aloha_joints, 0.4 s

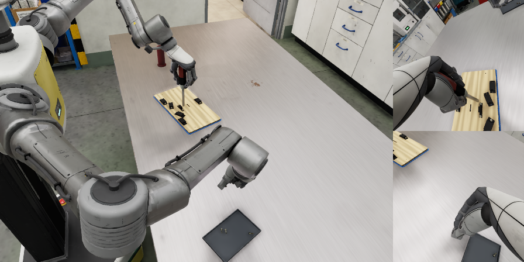R joints 68 81 -77 106 107 -55 15, 573 -357 77, -46 15 -88, 83 43 -36, 0, tips 19 43 122, 20 55 123, 7 48 70, -11 46 62. L joints 97 66 -104 131 55 -42 62, 575 114 152, -1 5 -100, -76 64 4, 19, tips 15 -30 134, 26 -66 135, 7 -66 135, -11 -47 60. Torso joints 621. Base. Camera 327 -848 794, 22 70 -67, 95 -30 0
[1.693, 1.154, -1.817, 2.278, 0.963, -0.733, 1.081, 0.19, 0.015, -0.030, 0.134, 0.026, -0.066, 0.135, 0.007, -0.066, 0.135, -0.011, -0.047, 0.060, 1.183, 1.416, -1.347, 1.847, 1.862, -0.964, 0.261, 0.00, 0.019, 0.043, 0.122, 0.020, 0.055, 0.123, 0.007, 0.048, 0.070, -0.011, 0.046, 0.062, 0.621, 0.000, 0.000, 0.000]

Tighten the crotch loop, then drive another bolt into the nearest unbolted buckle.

[1.695, 1.155, -1.817, 2.280, 0.965, -0.734, 1.081, 0.04, 0.008, -0.061, 0.122, 0.023, -0.052, 0.130, 0.007, -0.055, 0.131, -0.011, -0.047, 0.060, 1.133, 1.255, -1.199, 1.609, 2.139, -1.162, -0.344, 0.01, 0.016, 0.048, 0.120, 0.020, 0.052, 0.121, 0.007, 0.048, 0.070, -0.011, 0.045, 0.063, 0.621, 0.000, 0.000, 0.000]
